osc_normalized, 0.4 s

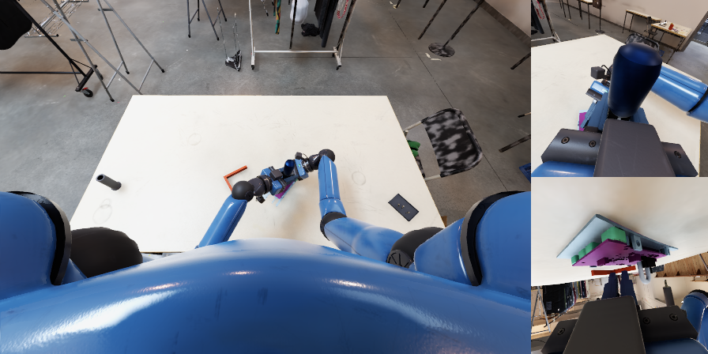R 483 -78 50, -14 83 -54, -98 -17 0, 9. L 422 -102 198, 50 -79 -37, -84 -54 1, 35. Base. Head 0 63. Camera 93 1 821, 45 0 -89, 0 -100 0

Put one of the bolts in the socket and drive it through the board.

[-0.013, 0.031, -0.053, 0.008, 0.004, 0.038, 0.80, -0.076, 0.034, -0.190, -0.023, -0.026, -0.041, 0.99, 0.000, 0.000, 0.000, 0.000, 0.000]
